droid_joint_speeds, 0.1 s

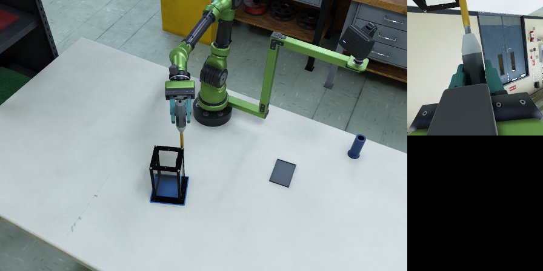R joints 5 -23 -3 131 59 41 84, 377 66 352, 78 46 -43, -50 87 0, 37. Camera 1149 536 1326, -58 -29 -76, -46 89 1

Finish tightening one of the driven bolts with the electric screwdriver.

[0.00, 0.00, 0.00, 0.00, 0.00, 0.00, 0.00, 0.72]
